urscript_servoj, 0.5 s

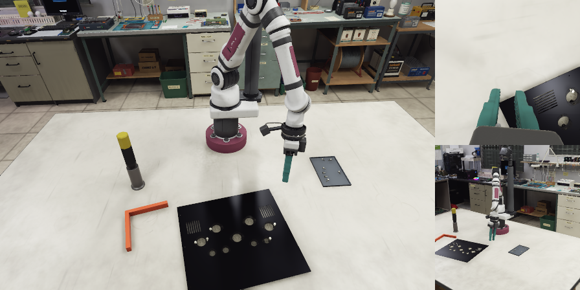R joints -37 25 126 -28 28 -27, 296 176 79, 17 -5 -98, 95 -26 18, 18. Camera 883 -28 675, -78 -1 -62, 2 100 -3
servoj([-0.6387, 0.4411, 2.1950, -0.4846, 0.4849, -0.4719])
rq_move(197)

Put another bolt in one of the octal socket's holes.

servoj([-0.8879, 0.4501, 2.2971, -0.0068, 0.1365, -0.3083])
